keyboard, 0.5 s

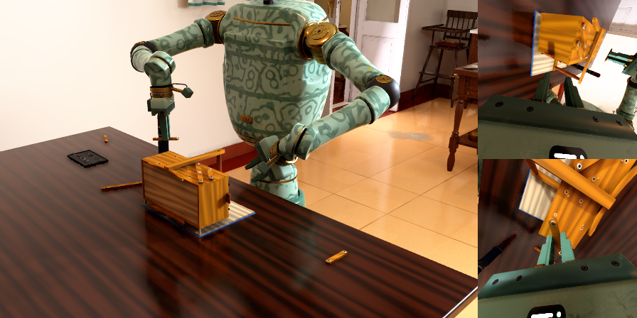R -218 533 1591, 6 100 -7, -10 -7 -99, 13. L 44 567 1379, -54 63 56, -42 -78 46, 28. Base. Camera 757, 0 36 93, 100 -1 0

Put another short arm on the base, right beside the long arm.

R> d5 f24 w3 i4 e4 j3 x13 L> d94 f54 s54 k16 l15
